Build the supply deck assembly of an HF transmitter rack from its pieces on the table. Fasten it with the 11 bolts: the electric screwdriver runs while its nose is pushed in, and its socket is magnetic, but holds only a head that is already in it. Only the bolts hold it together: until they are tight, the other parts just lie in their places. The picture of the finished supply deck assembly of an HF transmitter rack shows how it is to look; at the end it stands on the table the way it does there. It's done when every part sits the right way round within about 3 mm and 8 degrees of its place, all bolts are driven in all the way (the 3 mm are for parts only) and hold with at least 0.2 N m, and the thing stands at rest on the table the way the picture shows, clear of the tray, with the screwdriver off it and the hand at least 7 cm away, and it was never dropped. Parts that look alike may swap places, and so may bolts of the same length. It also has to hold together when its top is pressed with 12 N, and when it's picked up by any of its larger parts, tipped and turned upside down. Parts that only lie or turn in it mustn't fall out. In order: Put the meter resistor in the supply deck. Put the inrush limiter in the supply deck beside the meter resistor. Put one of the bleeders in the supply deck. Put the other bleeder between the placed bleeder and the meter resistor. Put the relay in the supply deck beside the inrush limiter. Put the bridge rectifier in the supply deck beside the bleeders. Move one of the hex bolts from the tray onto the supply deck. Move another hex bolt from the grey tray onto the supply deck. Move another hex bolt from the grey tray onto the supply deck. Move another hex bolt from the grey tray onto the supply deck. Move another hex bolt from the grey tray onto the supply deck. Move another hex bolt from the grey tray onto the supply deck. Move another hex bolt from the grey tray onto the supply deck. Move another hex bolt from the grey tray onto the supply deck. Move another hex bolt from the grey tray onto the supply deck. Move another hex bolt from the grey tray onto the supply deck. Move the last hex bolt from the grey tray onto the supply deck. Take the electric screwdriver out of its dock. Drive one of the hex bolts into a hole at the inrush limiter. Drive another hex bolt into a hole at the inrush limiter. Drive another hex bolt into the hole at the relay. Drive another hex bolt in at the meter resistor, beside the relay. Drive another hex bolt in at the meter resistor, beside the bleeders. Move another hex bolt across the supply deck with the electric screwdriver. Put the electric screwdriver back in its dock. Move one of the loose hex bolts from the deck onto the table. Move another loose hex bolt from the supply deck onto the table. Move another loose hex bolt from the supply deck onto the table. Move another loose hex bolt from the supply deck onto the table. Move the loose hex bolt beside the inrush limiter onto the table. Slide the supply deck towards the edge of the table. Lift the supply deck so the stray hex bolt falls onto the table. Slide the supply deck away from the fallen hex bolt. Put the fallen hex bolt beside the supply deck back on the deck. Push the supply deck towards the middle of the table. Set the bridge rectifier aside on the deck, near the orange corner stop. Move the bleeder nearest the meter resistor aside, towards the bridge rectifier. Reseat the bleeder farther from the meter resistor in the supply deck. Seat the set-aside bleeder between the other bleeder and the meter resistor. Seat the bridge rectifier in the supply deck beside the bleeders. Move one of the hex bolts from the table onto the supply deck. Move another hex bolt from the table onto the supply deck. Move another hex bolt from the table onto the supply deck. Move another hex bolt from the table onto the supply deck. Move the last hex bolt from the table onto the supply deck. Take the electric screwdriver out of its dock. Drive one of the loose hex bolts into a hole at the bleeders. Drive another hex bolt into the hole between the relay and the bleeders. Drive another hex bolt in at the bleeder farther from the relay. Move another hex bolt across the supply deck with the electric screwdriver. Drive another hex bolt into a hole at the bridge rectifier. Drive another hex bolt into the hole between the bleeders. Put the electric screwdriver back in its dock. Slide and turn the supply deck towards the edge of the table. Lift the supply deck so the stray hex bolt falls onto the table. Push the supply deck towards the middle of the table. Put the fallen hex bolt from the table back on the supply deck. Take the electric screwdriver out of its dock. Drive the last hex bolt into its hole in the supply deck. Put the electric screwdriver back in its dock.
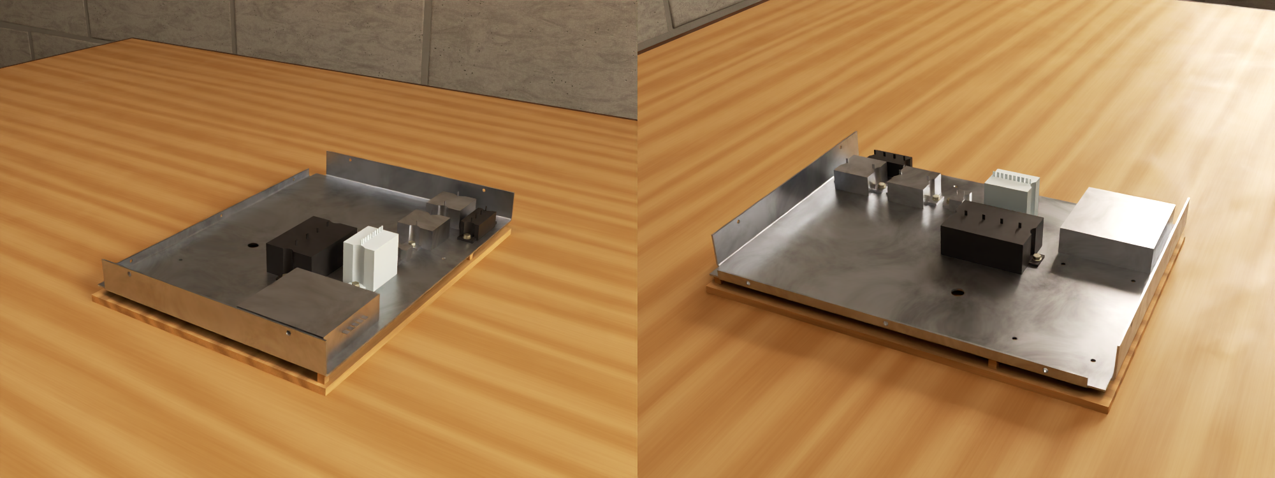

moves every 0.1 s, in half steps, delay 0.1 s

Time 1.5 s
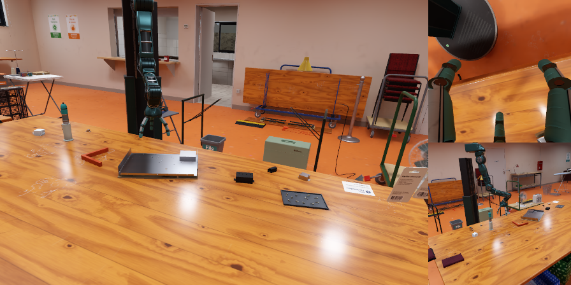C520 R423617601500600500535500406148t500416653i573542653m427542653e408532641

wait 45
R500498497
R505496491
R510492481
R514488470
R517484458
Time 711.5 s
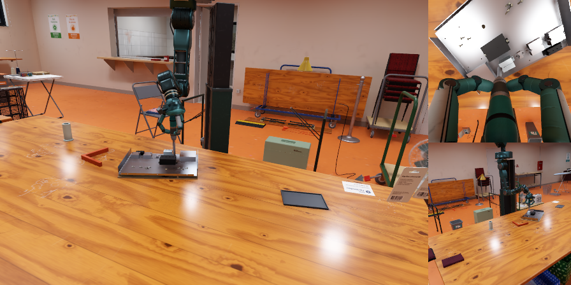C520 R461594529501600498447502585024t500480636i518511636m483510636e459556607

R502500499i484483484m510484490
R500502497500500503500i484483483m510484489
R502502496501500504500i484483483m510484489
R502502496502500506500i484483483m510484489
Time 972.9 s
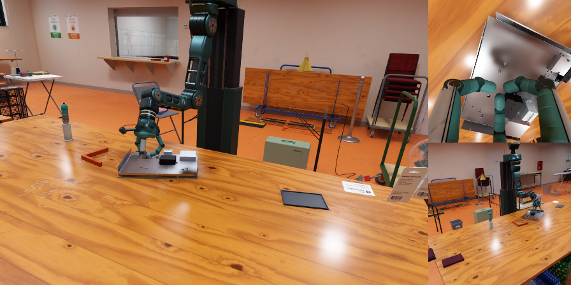C520 R440610498499600500510500600015t500484636i514508637m486508636e477562570

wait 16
R500504500
R500510500
R499518498
R500526497500502500500
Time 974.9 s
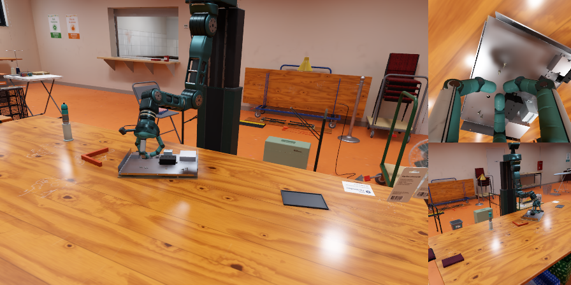C520 R440611498500600500510500600015t500484636i514508637m486508636e477562571

R500532500
R498536501498502501500
R498532501498502501500
R498528501
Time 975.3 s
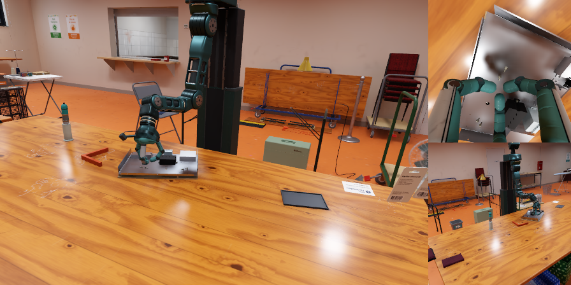C520 R439617498499600500511500599015t500484636i514508637m486508636e477563571

R497522500
R497516500
R499510498
R502508499
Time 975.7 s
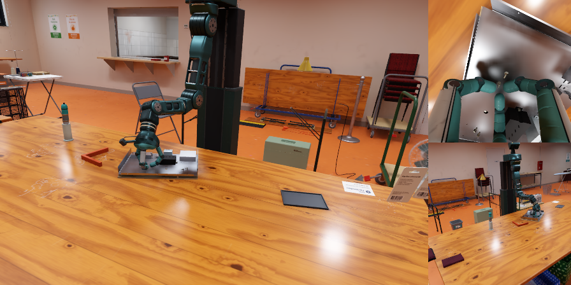C520 R439622498499600500511500599015t500484636i514508637m486508636e477563571

R502506499
R502504499t500501500i498499500m501499500
Rt500505500i496497500m504498500
hold
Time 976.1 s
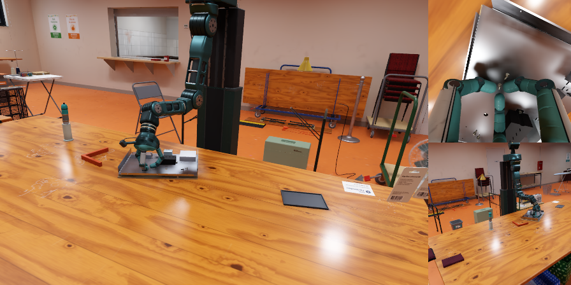C520 R439623498499600500511500599014t500485636i513508636m487508636e477563571

R500504500500498500500t500504500i496498500m504498500
R501502502t500504500i496498500m504498500
R501502502502496499500t500504500i496498500m504498500
Rt500504500i496498500m504498500
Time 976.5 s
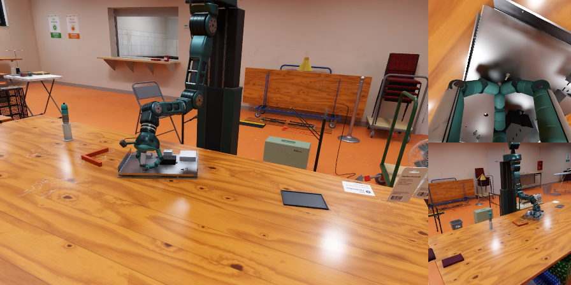C520 R439623498499600500510501599003t500491636i508505636m491505636e477563571

Rt500499500i501500500m504498500
Rt500501499i497499498m502499498
Rt500503497i495497496m504498496
Rt500505497m505497496
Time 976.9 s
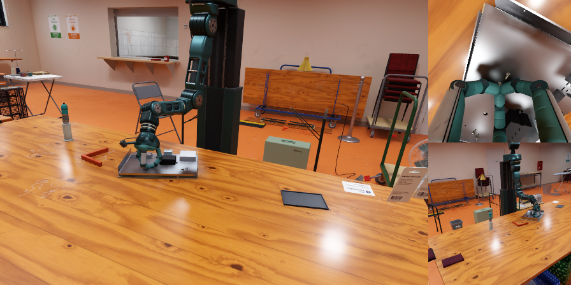C520 R439623498499600500509500600000t500491636i508504637m493504637e477562571

Rt500504498m504498497
hold
hold
R500500500
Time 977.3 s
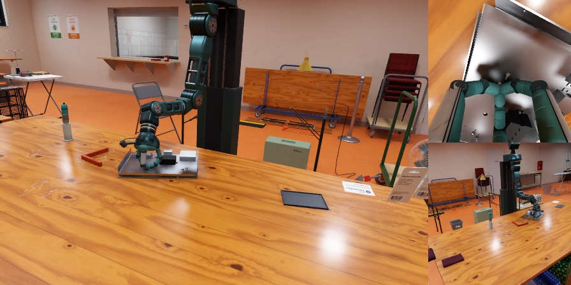C520 R439623498499600500509500600000t500492636i507504636m494504636e477563571

R500498500
R500490500
R498478501
R498466501
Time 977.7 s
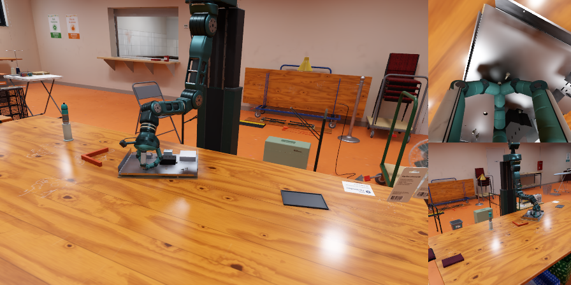C520 R439622498499600500509500600000t500492636i507504637m494504636e477563571

R500460500
R502458499
R502460499500502500500
R500468500
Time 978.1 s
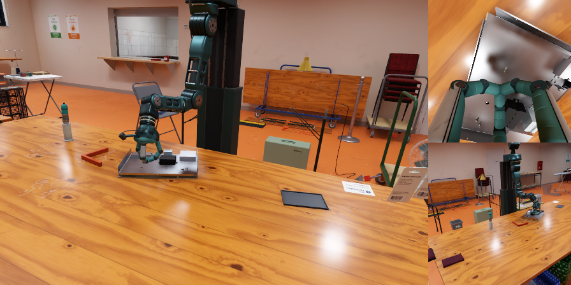C520 R439614498499600500509500600000t500492636i507504637m494504636e477562571

R500480500
hold
R500498500
hold
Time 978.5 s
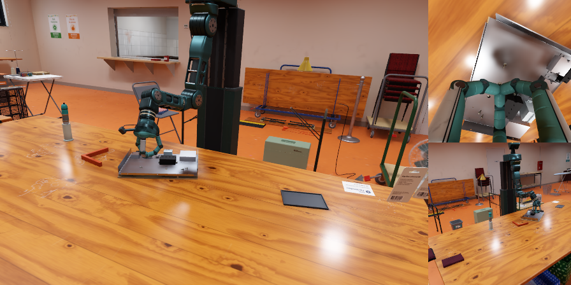C520 R439610498499600500510500599000t500492636i507504637m494504636e477562570

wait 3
R498500501
R494500508500502500500
R486500517500506500500
R476500533500510500500
R464500551500516500500
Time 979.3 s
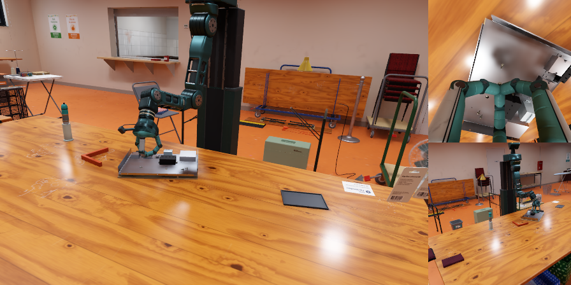C520 R438610500499600500512500599000t500492636i507504637m494504636e477563571

R451502569500522500500
R440504584500526500500
R434502586500528500500
R434500583501528502500
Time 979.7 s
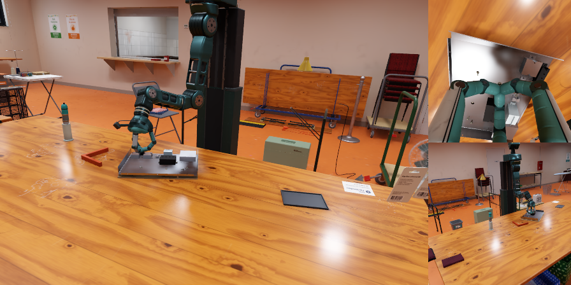C520 R428610513500600499526501596000t500492636i507504637m494504636e478564577

R433498582501528502500
R431498586501528502500
R432498587501528502500
R434496589503528500500
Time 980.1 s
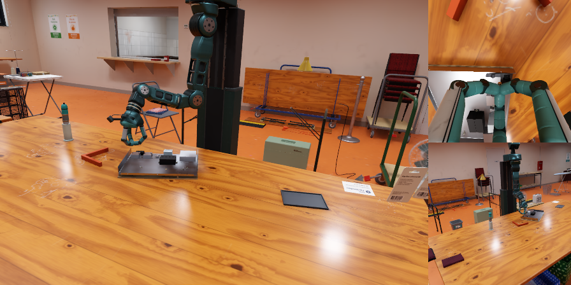C520 R414610531500600499546501589000t500492636i507504637m494504636e478564581

R434498589503528500500
R431500589501530502500
R432504587501530502500
R435504588501528502500
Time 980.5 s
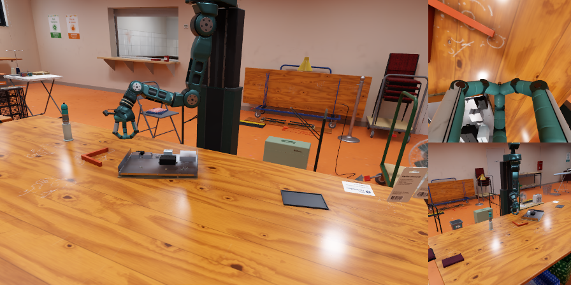C520 R400609550500600500563501577000t500492636i507504637m494504636e473563583

R435502588501528502500
R437502586502528499500
R437500584502528499500
R437500581501528502500
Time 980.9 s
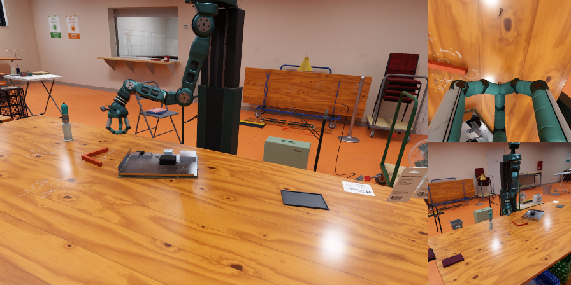C520 R387610569500600500578500563000t500492636i507504637m494504636e465562585

R445510572501524502500
R453524560501520502500
R466538544501514502500
R478548526501510502500
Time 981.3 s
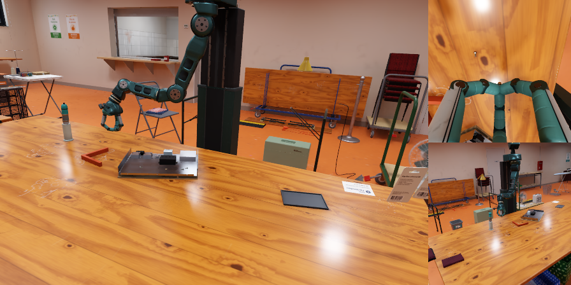C520 R375613584500600500588500548000t500492636i507504637m494504636e456559589

R489550512
R495546504
R500532500
R502518499
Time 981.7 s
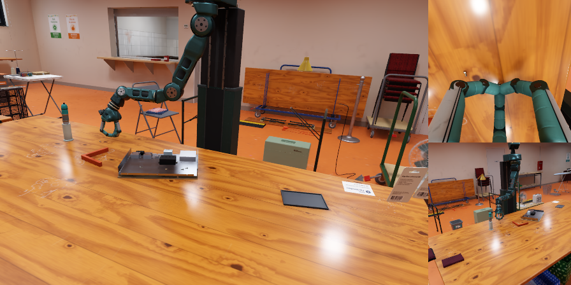C520 R371623588500600500590500544000t500492636i507504637m494504636e453557590

hold
hold
R500500500
hold
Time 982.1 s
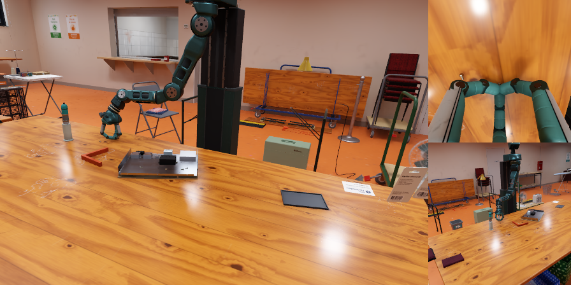C520 R372625588500600500590500544000t500492636i507504637m494504636e453557590

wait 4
R502502499
R500508497
R499510498
R497506500
R500504500t500502499i497498498m502499499
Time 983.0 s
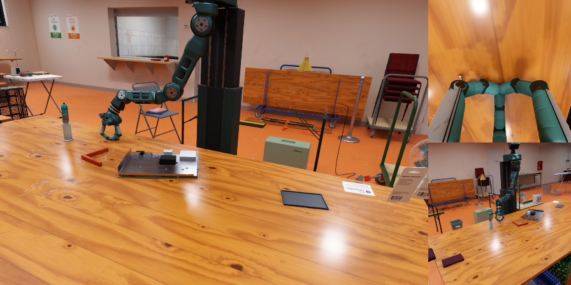C520 R372626588500600500590500544000t500492636i507504637m494504636e452557590

Rt500501500i499499499m501500500
Rt500497500i502501500m497502500
Rt500496500i503502500
Rt500496500i504502500m496502500
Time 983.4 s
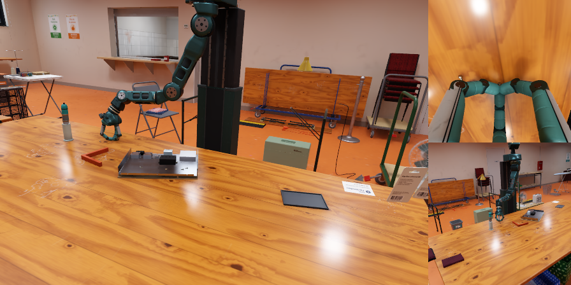C520 R371627588499600500590501544001t500491636i508504636m493504636e452557590

Rt500496501i504502501m496502501
Rt500494501i506503501m495503501
Rt500494501i505503501m495503501
Ri505503501
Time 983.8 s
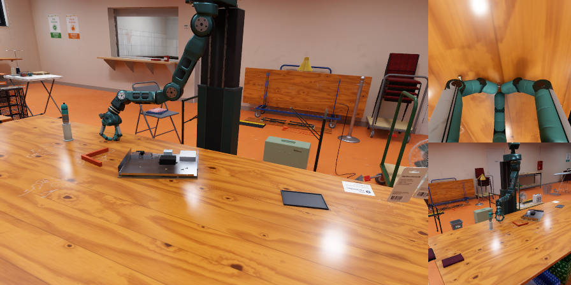C520 R372627588499600500590500544010t500486636i511506636m489507636e452557590

Rt500497501m497502501
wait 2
Rt500502499i498499499m501499499
Rt500504498i495497497m505497497
Rt500506497i493496496m507496496
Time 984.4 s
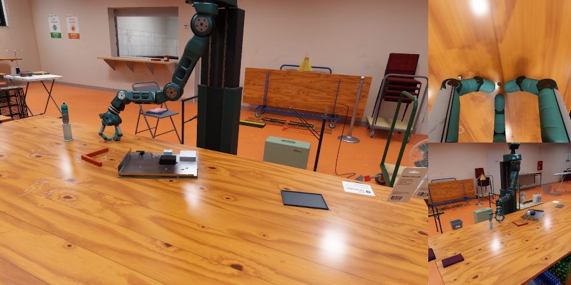C520 R372627588499600500590500544018t500483636i515509636m485508636e452557590

hold
Rt500498502i503502503m497502503
hold
R500496500
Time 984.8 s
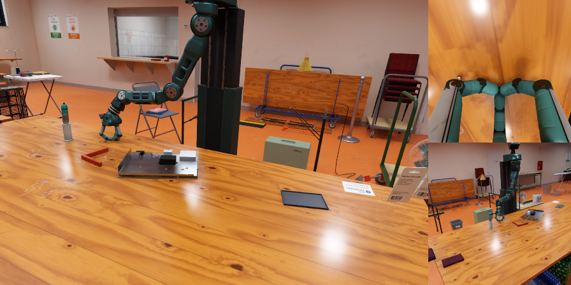C520 R372627588500600500590500544006t500487634i510506633m491505633e452557590

R500494500
R499484498
R499472498
R500458500
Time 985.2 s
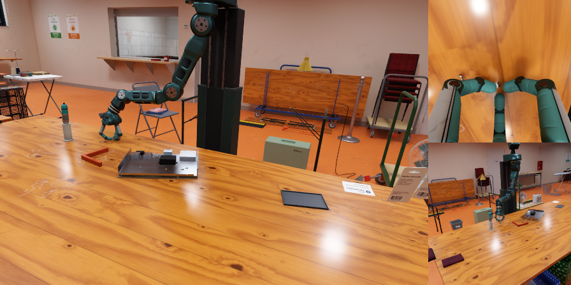C520 R371625587499600500590500544015t500485636i514508637m486508636e453557590

R502444499
R505438493500498500500
R512442483500496500500
R523454468499492498500
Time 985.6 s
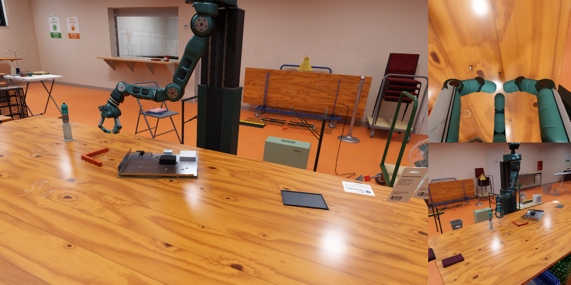C520 R372614587499600500590501544015t500485636i514508637m486508637e454558589

R534468451500486497500
R546480436502482499500
R554488427500480500500
R558498420499478498500
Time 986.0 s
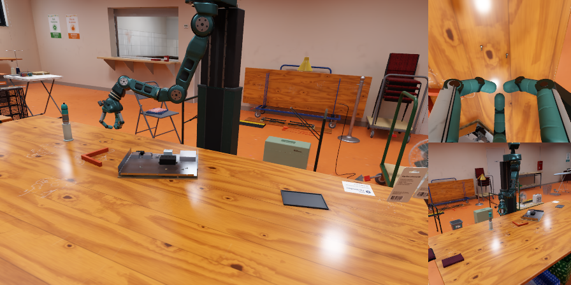C520 R378607577499600501585500552015t500485636i514508637m486508637e459560587

R556506414499476498500
R555508413500476500500
R555508416500476500500
R557506416499476498500
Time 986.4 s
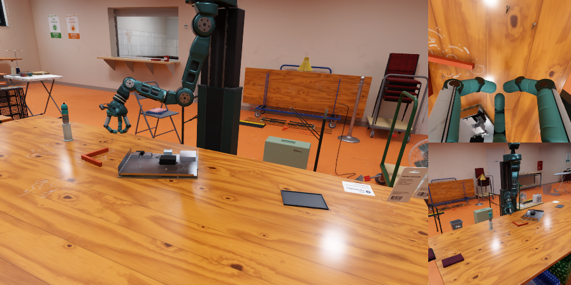C520 R390607560499600501575500566015t500485636i514508637m486508637e468562583

R562506415499476498500
R565504412499478498500
R568504410499478498500
R566502411497476500500
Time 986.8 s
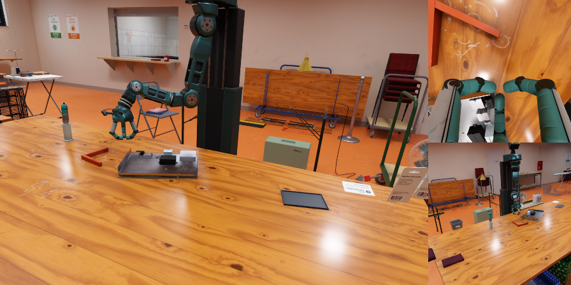C520 R403608542499600501563500578015t500485636i514508637m486508637e474563581

R566504417497476500500
R566502417499476498500
R563500414499476498500
R561500413499478498500
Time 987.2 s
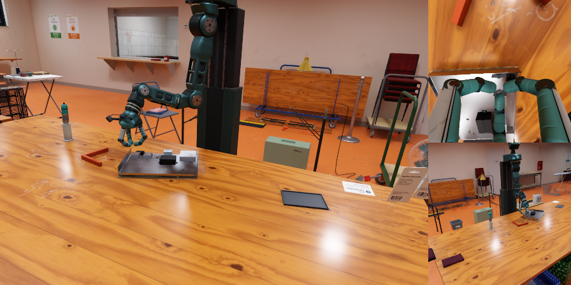C520 R417609523499600501548500588015t500485636i514508637m486508637e477564579

R557502416499478498500
R552502425498480501500
R547502438497482500500
R534500456499486498500
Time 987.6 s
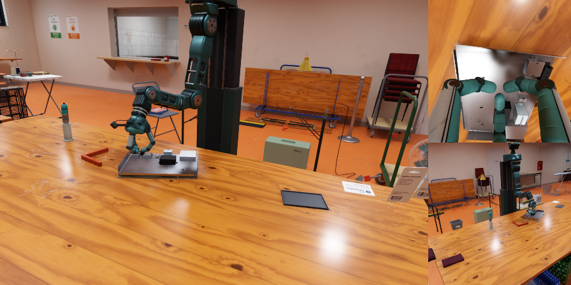C520 R429609506499600501534500594015t500485636i514508637m486508637e476563573

R520498471499492498500
R508500485499496498500
R502500493
hold
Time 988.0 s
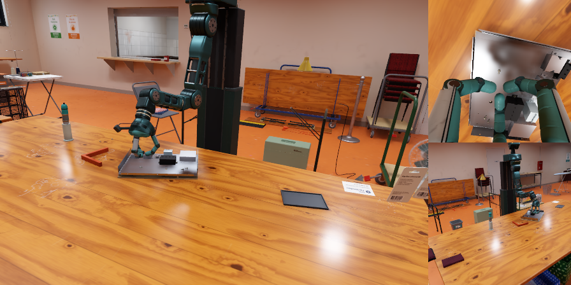C520 R435609499500600500527500596015t500485636i514508637m486508637e476562570

hold
hold
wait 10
R500506500500502500500
R500512500500504500500
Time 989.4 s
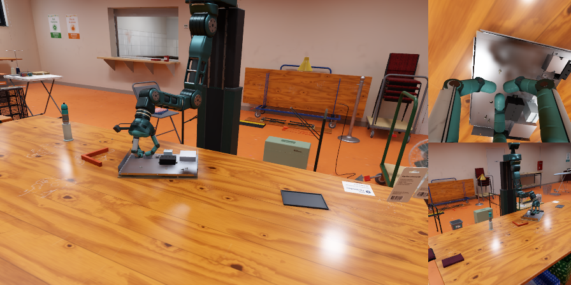C520 R435609498500600500527500596015t500485636i514508637m486508637e476562570

R500520500500508500500
R499526498500512500500
R498532501501512502500
R500536500500512500500
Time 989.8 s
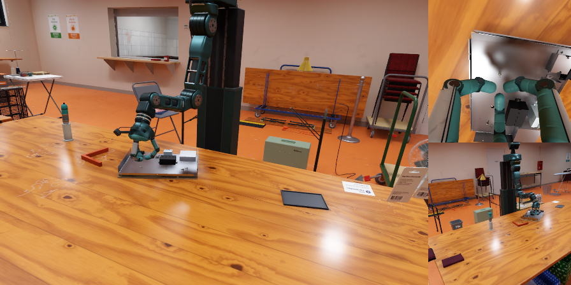C520 R434614498500600500533500594015t500485636i514508637m486508637e476562570

R500534500500508500500
R500528500498506501500
R499522498
R499518498
